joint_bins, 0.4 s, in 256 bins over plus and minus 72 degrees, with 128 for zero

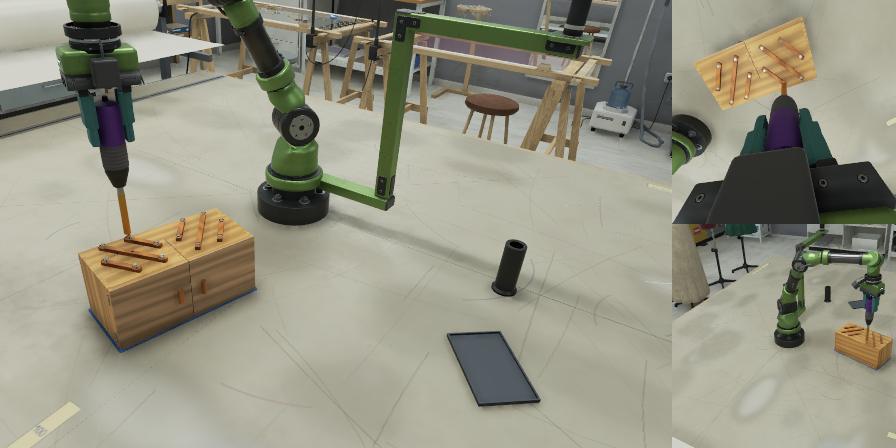R joints 37 24 49 73 -53 110 -91, 435 -26 1064, 1 2 -100, 91 -42 0, 37. Camera 879 607 1348, -75 -42 -51, -52 85 6

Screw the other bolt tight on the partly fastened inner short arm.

126 129 128 125 126 131 128 73
